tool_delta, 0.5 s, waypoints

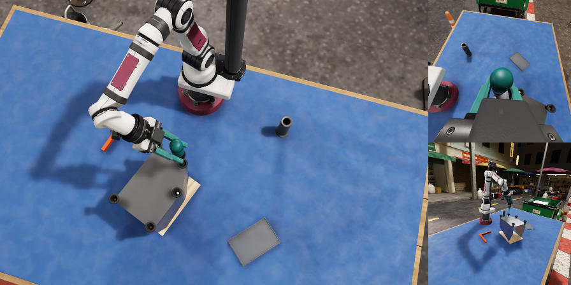R -100 978 282, 62 77 -15, -23 0 -97, 34. Camera 1307, -1 95 30, 100 1 0

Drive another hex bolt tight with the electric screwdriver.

R503500496501500499490
